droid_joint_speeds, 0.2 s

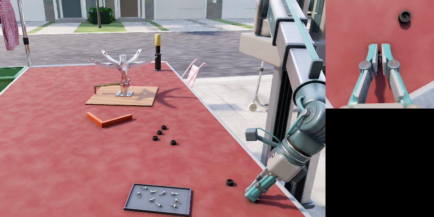R joints -66 75 170 171 -30 -80 -76, 458 649 19, 43 -25 -87, -51 -86 0, 6. Torso joints 694. Base. Camera 783 1169 456, -19 -91 -36, -98 20 0

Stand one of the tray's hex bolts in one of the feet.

[0.00, 0.00, 0.000, 0.000, 0.00, 0.00, 0.00, 0.78, 0.000, 0.000, 0.000, 0.00]
